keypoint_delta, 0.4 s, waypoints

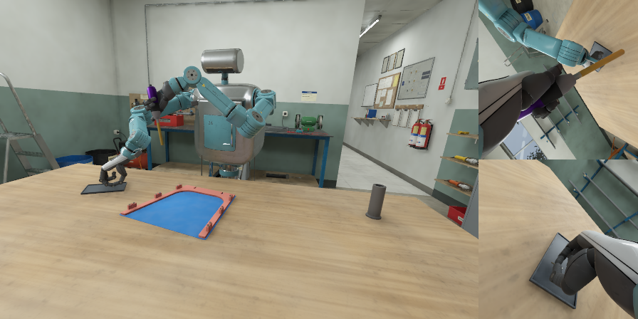R -501 342 835, 1 100 -9, -95 -2 -32, 0, tips 18 40 106, 19 53 108, 6 45 63. L -352 23 798, -58 41 -71, 66 -27 -70, 0, tips 65 -96 79, 21 -32 77, 5 -28 64. Base. Camera 353, 1 24 97, 100 -4 0

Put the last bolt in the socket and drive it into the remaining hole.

R500494500500500500500500499t500505498i501494497m500500501 L504497502494503503495502504t499500501i501500492m499495494 B500500500
